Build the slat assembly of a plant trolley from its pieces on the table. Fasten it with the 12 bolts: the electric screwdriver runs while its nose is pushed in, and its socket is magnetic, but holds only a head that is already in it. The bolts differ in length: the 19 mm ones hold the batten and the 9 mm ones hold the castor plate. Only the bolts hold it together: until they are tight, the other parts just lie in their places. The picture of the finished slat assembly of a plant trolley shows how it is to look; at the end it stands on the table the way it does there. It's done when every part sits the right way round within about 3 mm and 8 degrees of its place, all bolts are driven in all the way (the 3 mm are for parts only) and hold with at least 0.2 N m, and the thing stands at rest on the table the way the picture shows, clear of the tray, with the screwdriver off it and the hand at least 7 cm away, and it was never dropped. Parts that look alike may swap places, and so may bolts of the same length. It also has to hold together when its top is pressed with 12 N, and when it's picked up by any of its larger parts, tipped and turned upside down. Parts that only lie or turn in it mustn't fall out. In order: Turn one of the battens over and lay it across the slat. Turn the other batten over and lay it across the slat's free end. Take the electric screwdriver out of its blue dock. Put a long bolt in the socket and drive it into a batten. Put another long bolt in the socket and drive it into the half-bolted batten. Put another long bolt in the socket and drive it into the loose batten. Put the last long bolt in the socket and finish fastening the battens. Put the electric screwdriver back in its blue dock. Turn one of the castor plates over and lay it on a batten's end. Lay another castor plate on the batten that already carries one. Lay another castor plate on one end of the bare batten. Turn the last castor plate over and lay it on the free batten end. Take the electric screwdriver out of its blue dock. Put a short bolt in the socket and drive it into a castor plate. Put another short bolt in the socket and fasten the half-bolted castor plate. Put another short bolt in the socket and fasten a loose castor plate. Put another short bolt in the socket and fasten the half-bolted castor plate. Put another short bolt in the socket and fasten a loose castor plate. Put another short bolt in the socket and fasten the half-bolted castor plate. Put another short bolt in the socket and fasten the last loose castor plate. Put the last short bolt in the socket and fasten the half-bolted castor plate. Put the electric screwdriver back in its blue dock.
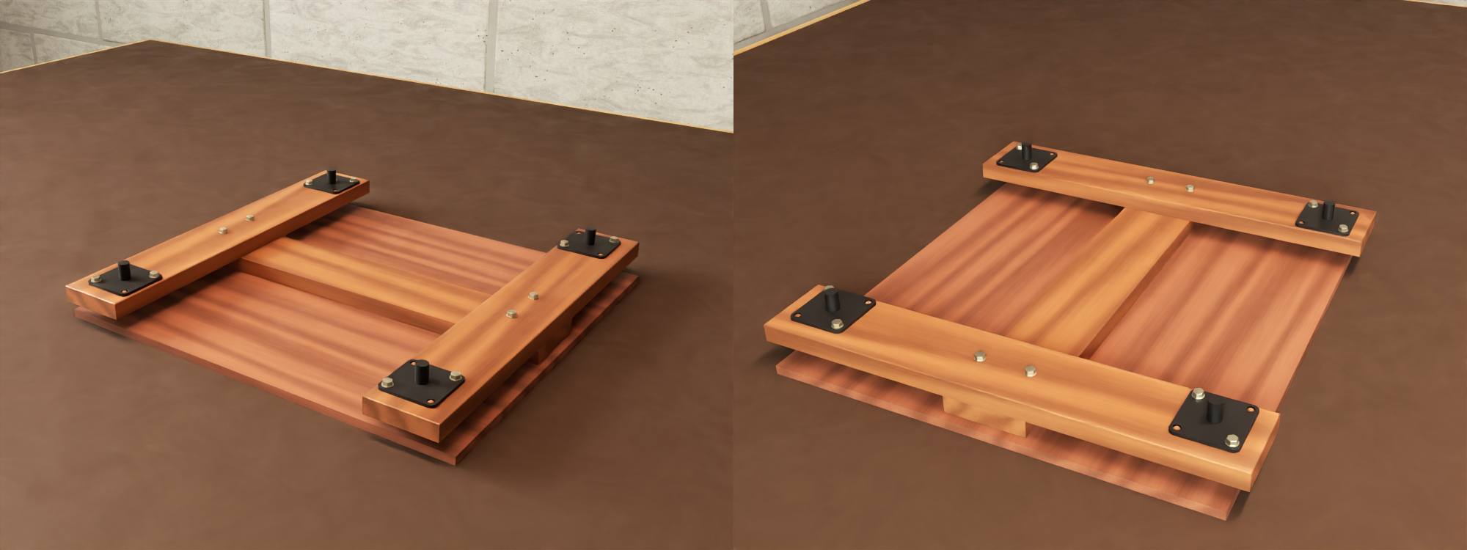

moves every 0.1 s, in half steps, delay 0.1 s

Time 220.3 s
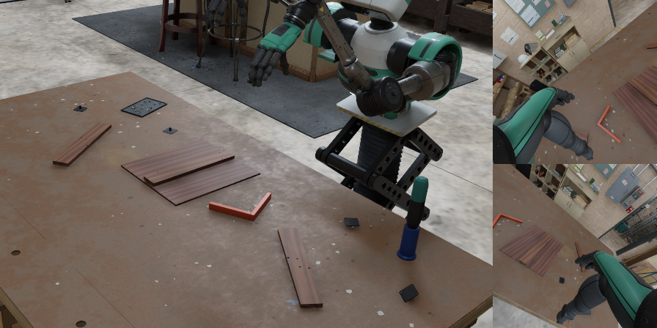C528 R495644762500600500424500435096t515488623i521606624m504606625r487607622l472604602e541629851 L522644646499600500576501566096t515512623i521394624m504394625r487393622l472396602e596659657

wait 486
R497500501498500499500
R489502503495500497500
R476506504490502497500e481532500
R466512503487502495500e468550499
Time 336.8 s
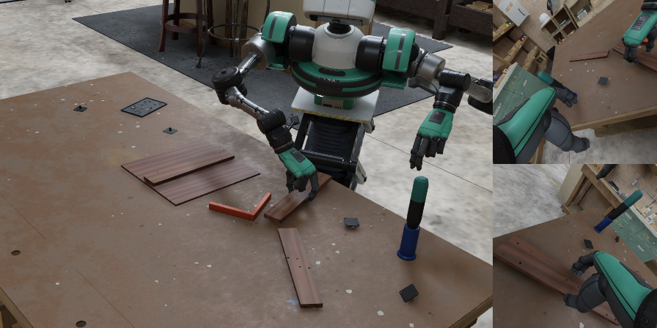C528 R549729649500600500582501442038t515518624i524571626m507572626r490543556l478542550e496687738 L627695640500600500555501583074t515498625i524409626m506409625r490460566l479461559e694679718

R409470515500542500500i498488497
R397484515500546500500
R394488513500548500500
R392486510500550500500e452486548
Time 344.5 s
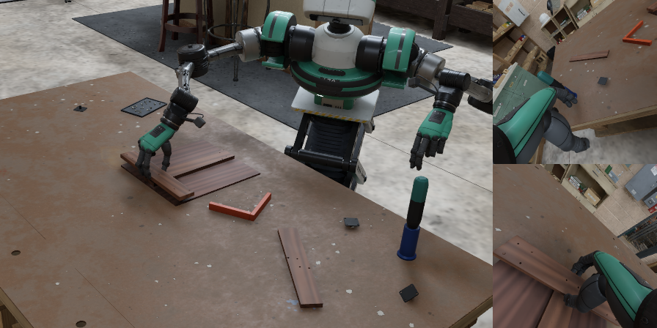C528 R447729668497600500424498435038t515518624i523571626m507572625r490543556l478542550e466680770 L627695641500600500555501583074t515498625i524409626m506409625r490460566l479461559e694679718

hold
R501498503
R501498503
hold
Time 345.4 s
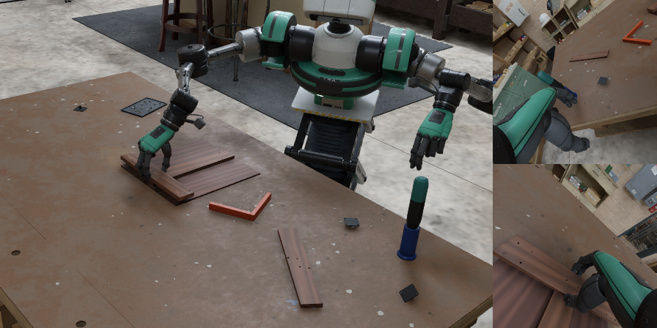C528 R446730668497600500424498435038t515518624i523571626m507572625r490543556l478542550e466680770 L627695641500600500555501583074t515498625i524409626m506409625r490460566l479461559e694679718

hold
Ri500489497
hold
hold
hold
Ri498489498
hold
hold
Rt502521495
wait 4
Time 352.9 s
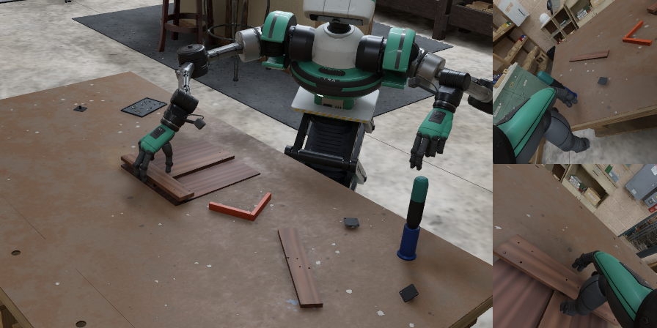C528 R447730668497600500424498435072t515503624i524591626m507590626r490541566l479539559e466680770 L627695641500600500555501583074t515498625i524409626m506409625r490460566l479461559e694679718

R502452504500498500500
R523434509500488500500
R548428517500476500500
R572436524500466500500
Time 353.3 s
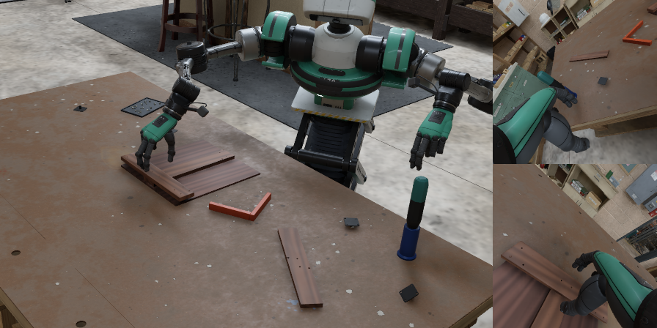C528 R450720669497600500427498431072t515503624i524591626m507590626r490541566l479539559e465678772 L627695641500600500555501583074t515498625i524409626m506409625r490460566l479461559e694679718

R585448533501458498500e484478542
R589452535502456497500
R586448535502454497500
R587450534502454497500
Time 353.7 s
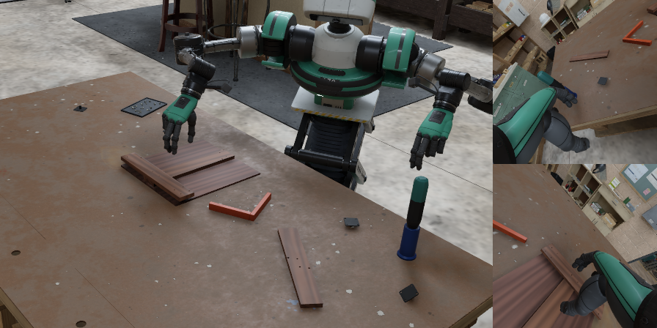C528 R467708676498600499450498413072t515503624i524591626m507590626r490541566l479539559e462674780 L627695641500600500555501583074t515498625i524409626m506409625r490460566l479461559e694679718

R587450529501454498500
R586452528502456497500
R579458528502460497500
R559470522502468497500
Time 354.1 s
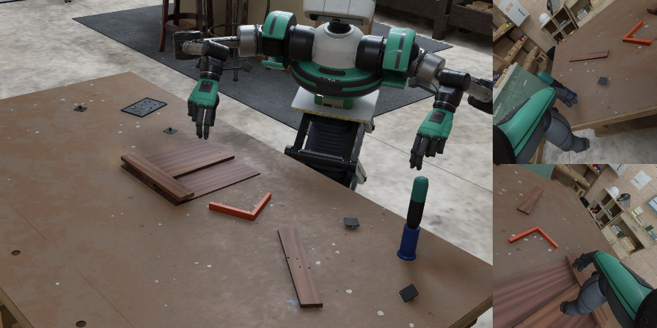C528 R485698683499600499480499402072t515503624i524591626m507590626r490541566l479539559e461671784 L627695641500600500555501583074t515498625i524409626m506409625r490460566l479461559e694679718

R540482515501478498500
R519490507
hold
hold
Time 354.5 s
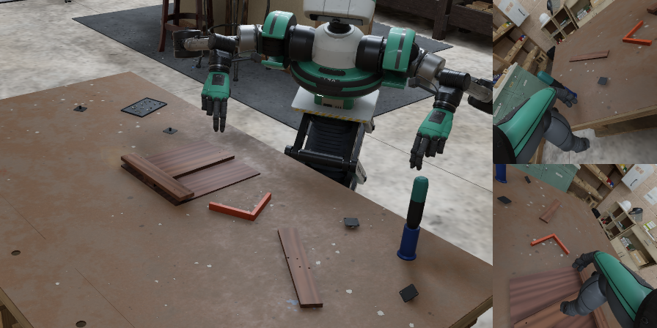C528 R492695685499600500493500400072t515503624i524591626m507590626r490541566l479539559e460670785 L627695641500600500555501583074t515498625i524409626m506409625r490460566l479461559e694679718

R500500500
hold
B500500499
B500503492
B501508481
B502513469
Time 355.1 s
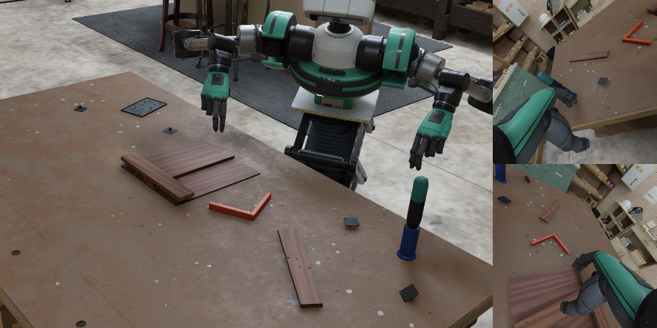C528 R491695686500600500492500400072t515503624i524591626m507590626r490541566l479539559e461670785 L626695640500600499556501583074t515498625i524409626m506409625r490460566l479461559e693679717

B503518459
B504522448
B505525439
B506528431
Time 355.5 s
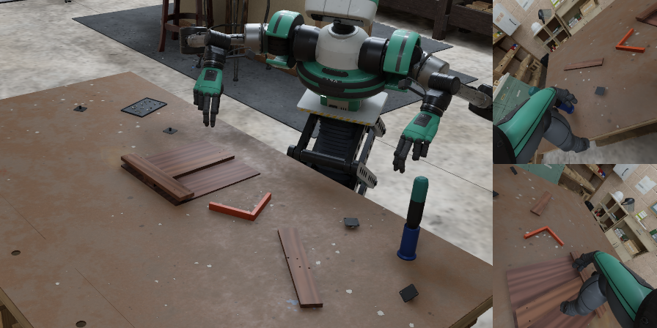C528 R485695695500600500481500402072t515503624i524591626m507590626r490541566l479539559e466671797 L614695634500600499565501576074t515498625i524409626m506409625r490460566l479461559e689679702

B507531425
B507533421
B507533420
B507533419
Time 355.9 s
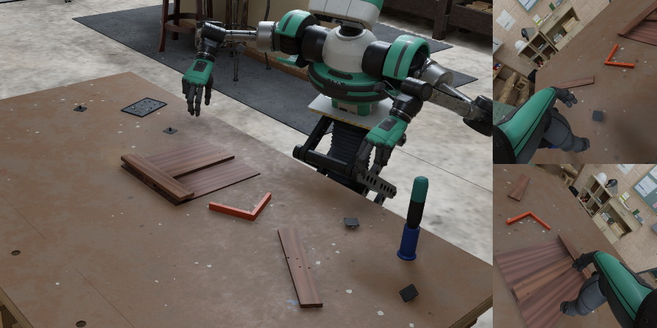C528 R475695713500600500460500408072t515503624i524591626m507590626r490541566l479539559e479670817 L588695626499600500580501560074t515498625i524409626m506409625r490460566l479461559e677679677

B507533421
B507532425
B506529430
B505526437
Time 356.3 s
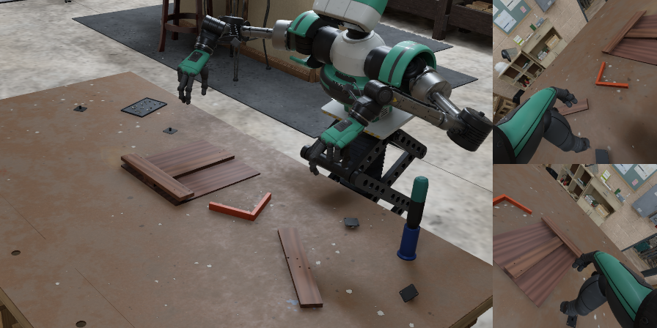C528 R470695732500600500442500418072t515503624i524591626m507590626r490541566l479539559e497671835 L563695624500600500590501543074t515498625i524409626m506409625r490460566l479461559e658679653

B504522446
B504518456
B503513467
B501509479
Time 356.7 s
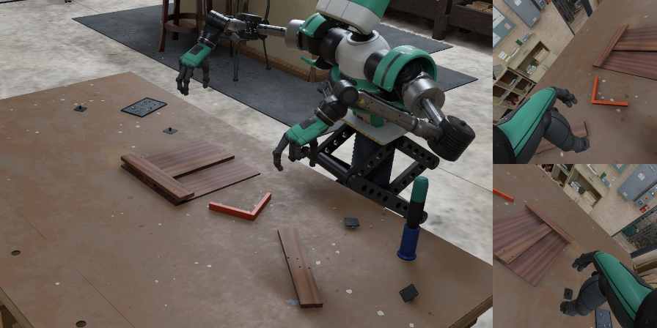C528 R469695749500600500428500430072t515503624i524591626m507590626r490541566l479539559e512670844 L540695626499600500597501525074t515498625i524409626m506409625r490460566l479461559e641679639

hold
hold
hold
hold
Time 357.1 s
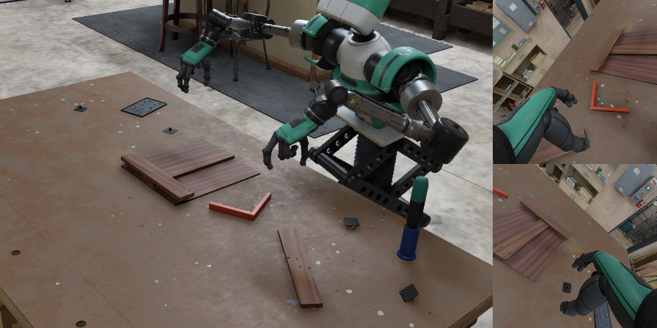C528 R470694753500600500426500433072t515503624i524591626m507590626r490541566l479539559e516670846 L536695627499600500598501521074t515498625i524409626m506409625r490460566l479461559e637679636

hold
hold
hold
hold
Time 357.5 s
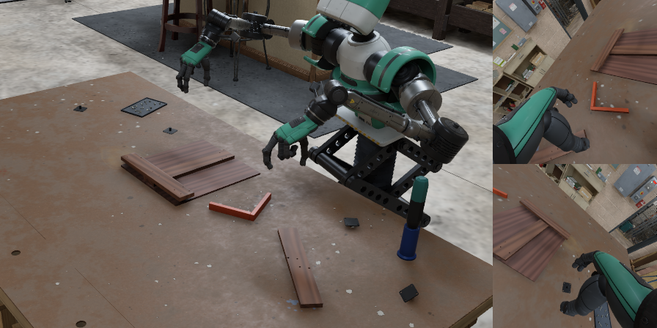C528 R469695753500600500426500433072t515503624i524591626m507590626r490541566l479539559e516671846 L536695627499600500598501522074t515498625i524409626m506409625r490460566l479461559e637679636

hold
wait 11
L502508485
L504520465500502500500
L509534442500504500500
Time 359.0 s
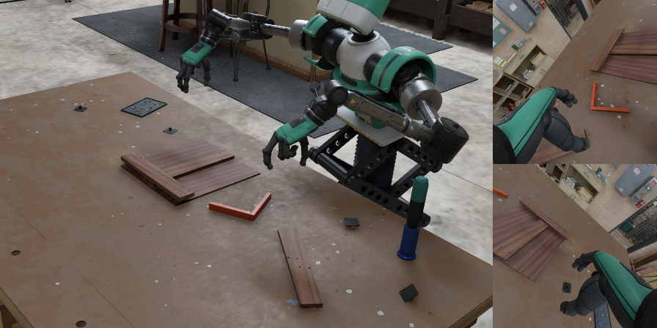C528 R469695753500600500426500433072t515503624i524591626m507590626r490541566l479539559e516670846 L536695626499600500598501521074t515498625i524409626m506409625r490460566l479461559e638679636

L511544423500504500500
L514550410500504500500
L512552409500504500500
L511554408499504502500
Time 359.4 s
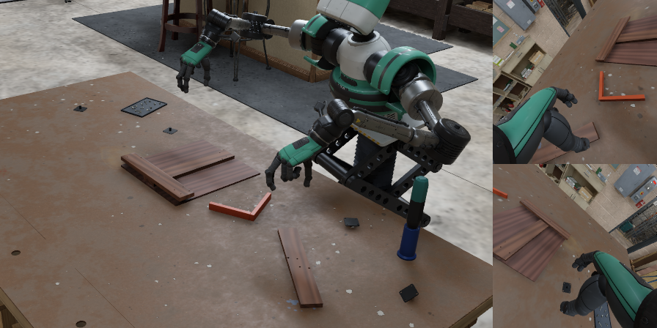C528 R469695753500600500426500433072t515503624i524591626m507590626r490541566l479539559e516670846 L538703613500600500598500519074t515498625i524409626m506409625r490460566l479461559e639680637

L513556408499504502500
L515558409498504499500
L516556414498504499500
L513548431497504501500
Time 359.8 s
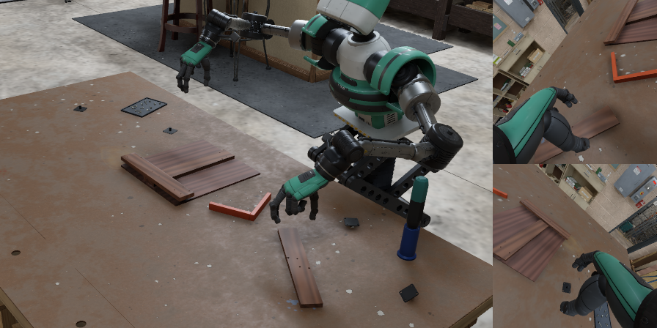C528 R469695753500600500426500433072t515503624i524591626m507590626r490541566l479539559e516670846 L541716591500600500599500516074t515498625i524409626m506409625r490460566l479461559e634684637

L509532450
L504516470498502499500
hold
hold
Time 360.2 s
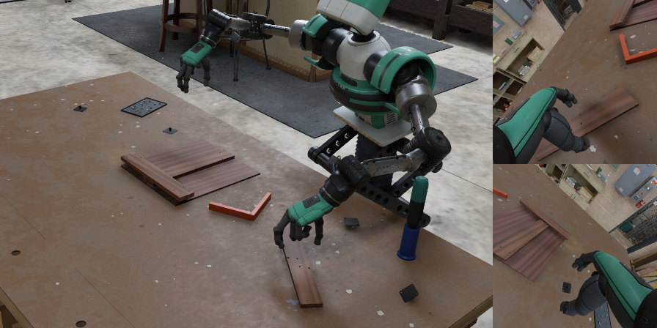C528 R469695753500600500426500433072t515503624i524591626m507590626r490541566l479539559e516670846 L543724580499600500599501514074t515498625i524409626m506409625r490460566l479461559e627687637

hold
hold
L500500500
hold
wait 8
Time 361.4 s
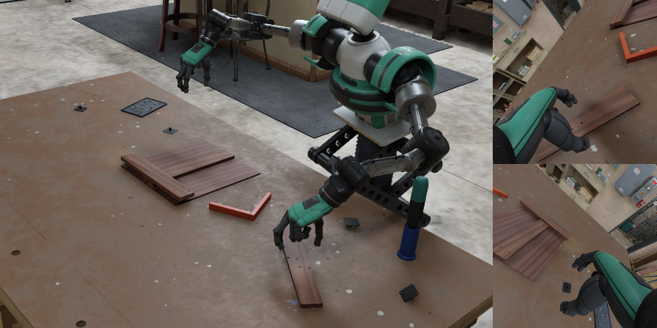C528 R469695753500600500426500433072t515503624i524591626m507590626r490541566l479539559e516670846 L543724580500600500599500513074t515498625i524409626m506409625r490460566l479461559e627687637

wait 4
L500508500
L497526501
L495538501
L496538502
L499532502
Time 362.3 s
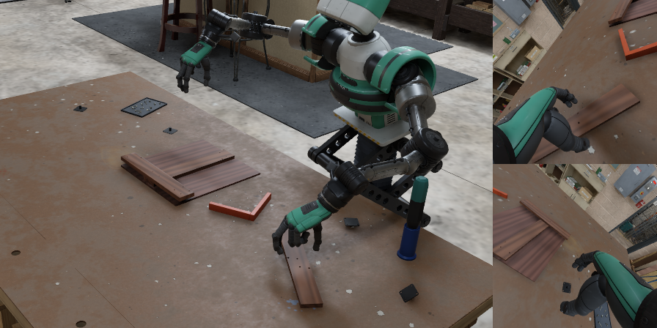C528 R469695753500600500426500433072t515503624i524591626m507590626r490541566l479539559e516671846 L542729580500600500599500513074t515498625i524409626m506409625r490460566l479461559e626688638

L499526502
L500518500
L500508500499502502500
hold
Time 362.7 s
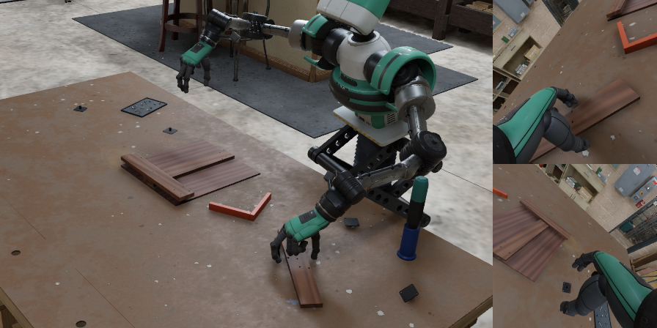C528 R469695753500600500426500433072t515503624i524591626m507590626r490541566l479539559e516670846 L542735580500600500599500513074t515498625i524409626m506409625r490460566l479461559e626690638

L500500500500500500500
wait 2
Lt500495500i500505500m500506500
Lt500490500i500510500m500511500
Lt500489500i500511500m500512500
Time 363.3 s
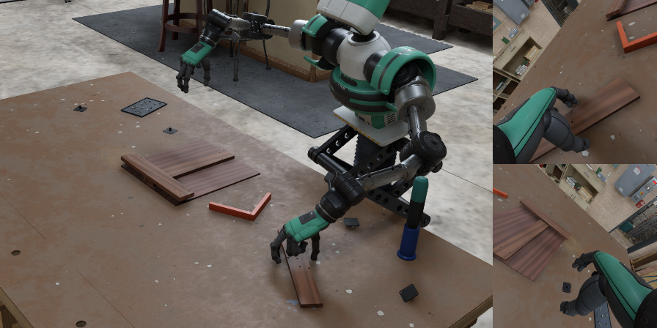C528 R469695753500600500426500433072t515503624i524591626m507590626r490541566l479539559e516670846 L542735580500600499599501513072t515497625i524410626m506409625r490460566l479461559e626690638

Lt500489500i500511500m500512500
Lt500490500i500512500m500512500
Lt500495500i500512500m500512500
Li499503499m500502499
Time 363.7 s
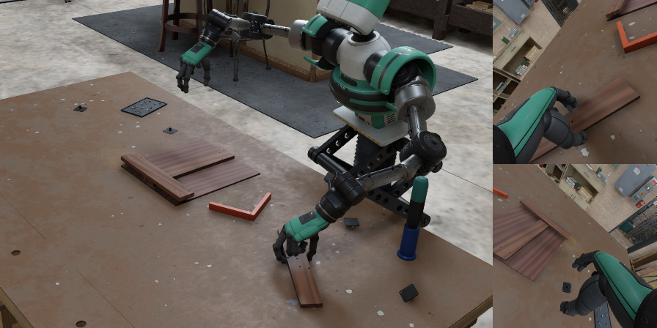C528 R469695753500600500426500433072t515503624i524591626m507590626r490541566l479539559e516670846 L542735580499600499599501513047t515485625i524424626m506423625r490460566l479461559e626690638

L502502501t502480496i499507498m500506497r500499498l500500498
Lt503466491i498512496m499511495r500500497
Lt504463489i498515496m499514495r500500497l500500497
Lt504463489i498519496m499518495r500500497
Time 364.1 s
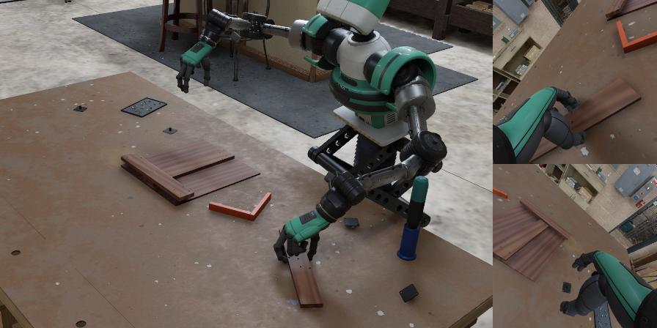C528 R470695753500600500426500433072t515503624i524591626m507590626r490541566l479539559e516670846 L542735580500600499599500513044t515484624i524425625m506425625r490459564l479461558e626690638

Lr500500497l500500498
Lr500500497l500499498
Lr500500497l500499498
Ll500499498
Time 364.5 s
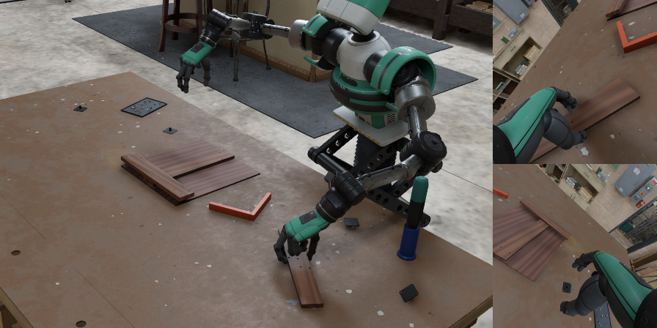C528 R469695753500600500426500433072t515503624i524591626m507590626r490541566l479539559e516670846 L542735580500600499599500513044t515484624i523425625m506425625r490460561l479461556e626690638

Lr500499497l500499498
Ll500499498
Ll500499498
Lr499499499
hold
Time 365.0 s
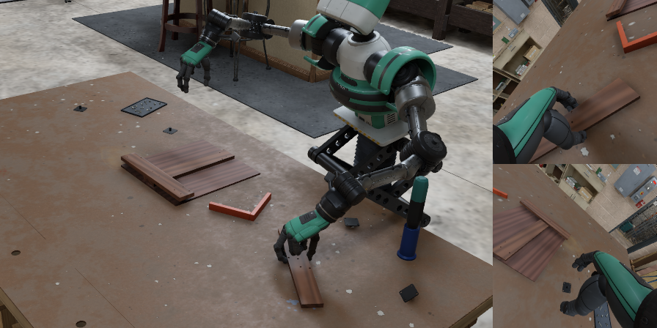C528 R469695753500600500426500433072t515503624i524591626m507590626r490541566l479539559e516670846 L542735580500600499599500513044t515484624i523425625m506425625r490459557l479459552e626690638

Lr500498499
hold
Lt503464489
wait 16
R501500498498502496500 L500490500504498500500
R504498493491508488500 L501468498514492499500
R504496489484514476500 L499442502524486498500m500518494
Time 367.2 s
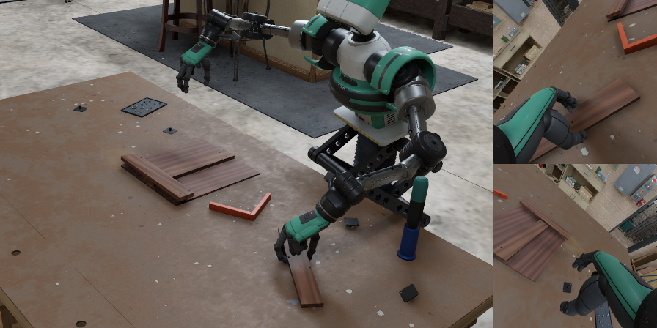C528 R470695753502600499425500434072t515503624i524591626m507590626r490541566l479539559e516671846 L542734580500600502599500514044t514484624i523425626m506425625r490457556l479458551e626690638

R505496487479518469500 L491422515535482496500t503464489
R508496484476522462500 L481424540540480496500e473470495
R509496482474524458500 L471442571538480495500
R509496482474524458500t500499500 L467460590535480496500
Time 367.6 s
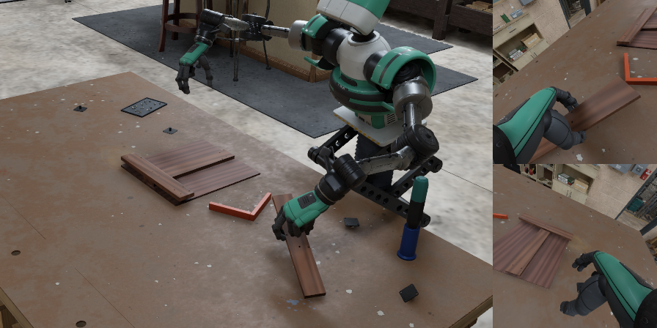C528 R472694749524595482417510444072t515503624i524591626m507590626r490541566l479539559e515672845 L539719587500596527596493526044t514484624i524425626m507425625r490457556l479458551e619685637

R509496485473524460500 L461466593533482496500
R509498482473524460500 L460468590533482496500t504464489
R507498481473524460500 L459470587534482497500
R508498479474524458500i500501500m500501500 L460472586534482497500
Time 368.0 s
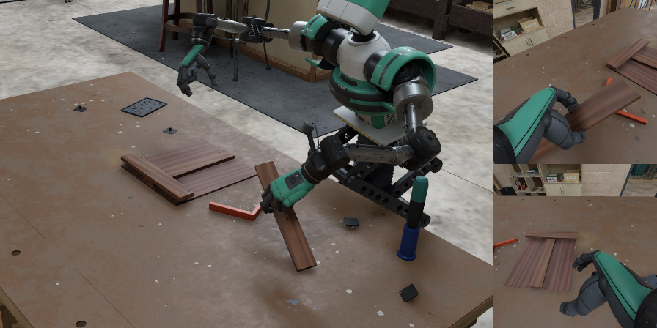C528 R475692744545579458414526456073t515502624i524591626m507590626r490541566l479539559e516674845 L531712607497587549592483536043t514484624i524425626m507425625r490457556l479458551e621686638

R511500481474526458500 L460470586534482497500
R513500482473524460500 L463470590534482497500e498508503
R514500485473524460500 L464470591535482496500
R514500485474524458500t500499500 L464472591535482496500
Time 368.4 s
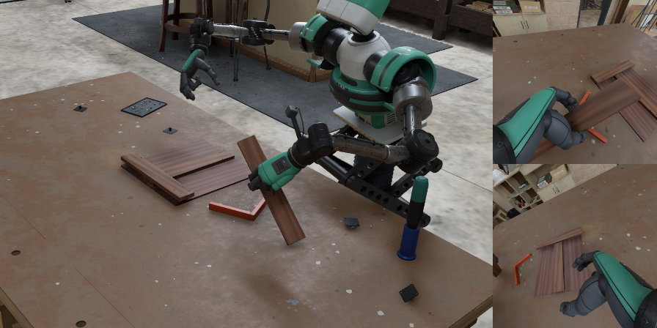C528 R477692739556553436417544464074t515502624i524591626m507591626r490541566l479539559e517677847 L522705626491573568586472542043t514484624i524425626m507425625r490457556l479458551e620689638

R513500482474524458500 L463472590534482497500t505464489
R514502480473524460500e515504518 L463472590533482496500
R516502481473524460500 L462472591533482496500
R517502480476522462500m500501500 L461472593534482497500
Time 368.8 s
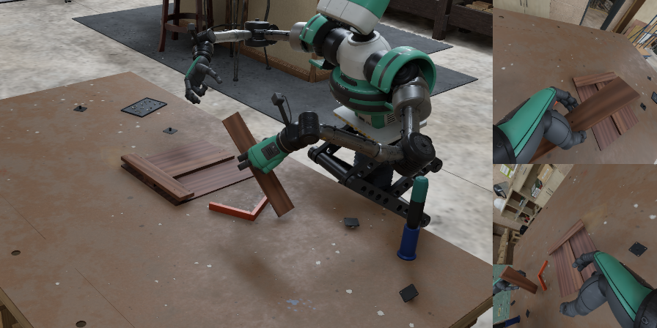C528 R480691735555526421426559468075t515501624i524591626m507591626r490541566l479539559e520679851 L515700643483557581580460544043t515483624i524425626m507425625r490457556l479458551e619692640

R517504475480520467500 L462472594534482497500e489514507
R521504466486514477500 L463472592534482497500
R526502453492506490500 L465472589534482497500
R530498443 L464472588534482497500
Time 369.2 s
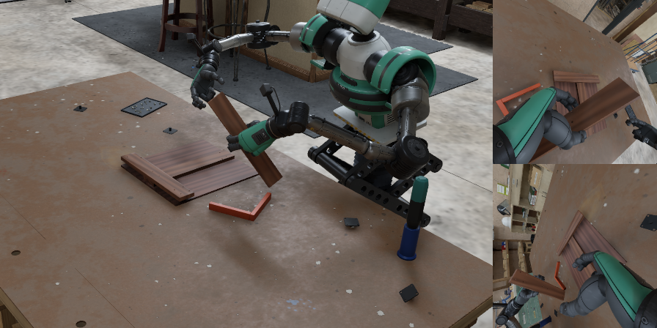C528 R484691728546501411437571468075t515501624i524591626m507592626r490541566l479539559e522680852 L505692665472533590573446543043t515483624i524425626m507425625r490457556l479458551e616695641

R530498439500500500500 L463472590533482496500
R527498444 L462472594533482496500
R524498456 L462474591533482496500
R517498471 L469480579528486496500
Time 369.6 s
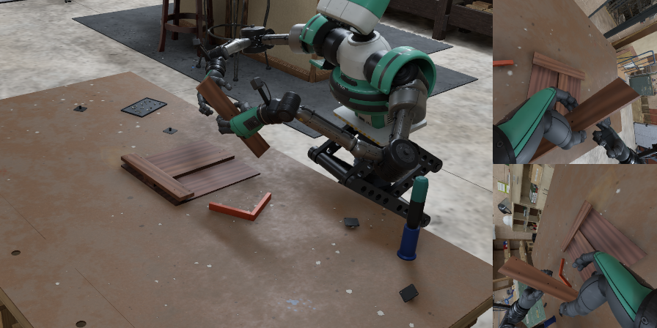C528 R490690716546500411437571467075t515501624i524591626m507592626r490541566l479539559e517683845 L497686685461512591566435537043t515483624i524425626m507425625r490457556l479458551e611700645

R508500486 L477484558522488499500
L486490536514492499500
L495496516
hold
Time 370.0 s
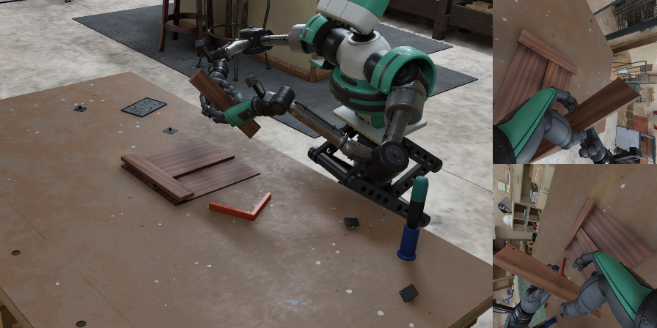C528 R491690713546500411437571467075t515501624i524591626m507592626r490541566l479539559e516683843 L492683695454500589563429532043t515483624i524425626m507425625r490457556l479458551e606703648

L501498498
hold
hold
hold
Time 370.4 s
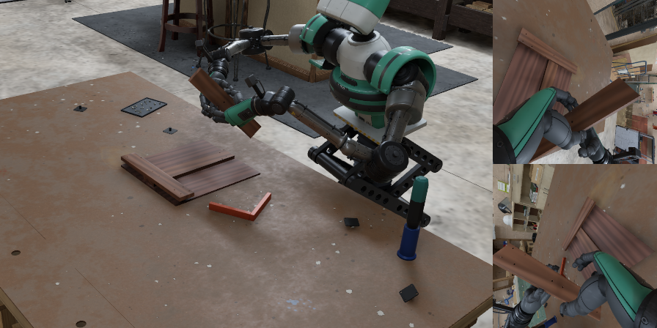C528 R491690713546500411437571468075t515501624i524591626m507592626r490541566l479539559e516683843 L492683695454500589563429532043t515483624i524425626m507425625r490457556l479458551e605703648

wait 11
Lm499519493
hold
hold
hold
hold
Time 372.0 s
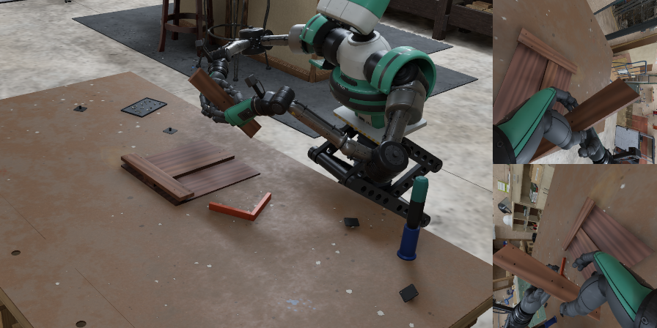C528 R491690713546500411437571468075t515501624i524591626m507592626r490541566l479539559e516683843 L492683695454500589563429532043t515483624i524425626m507425625r490457556l479458551e605703648

R507498488500498500500
R514498469497496501500
R519498457497494501500e483504466
R519500457497494501500
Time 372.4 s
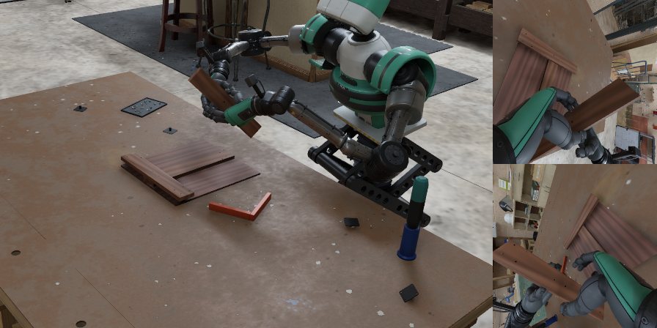C528 R493690709548499412438570465075t515501624i524591626m507592626r490541566l479539559e515684840 L492683695454500589563429532043t515483624i524425626m507425625r490457556l479458551e605703648

R516498465
R514498473
R509498485
hold
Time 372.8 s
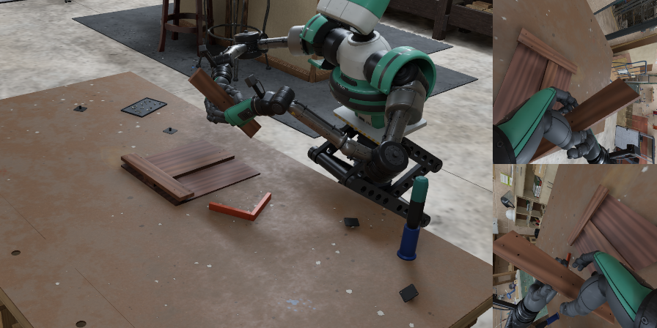C528 R496690702550499413438570464075t515501624i524591626m507592626r490541566l479539559e512685834 L492683695454500589563429532043t515483624i524425626m507425625r490457556l479458551e605703648

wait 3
Ri500502500
Rt500506500i500496500m500494500
Rt500511500i500491500m500488500
Rt500511500m500488500
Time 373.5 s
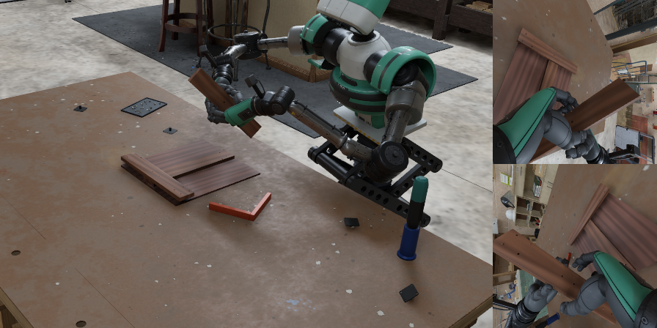C528 R496690702550499413438570464070t515504625i524590626m507589626r490541566l479539559e512685834 L492683695454500589563429532043t515483624i524425626m507425625r490457556l479458551e605703648

Rt500511500i500491500m500488500
Rt500510500i500490500m500488500
Rt500509500i500489500m500487500
Rt500497499i500487499m500500499
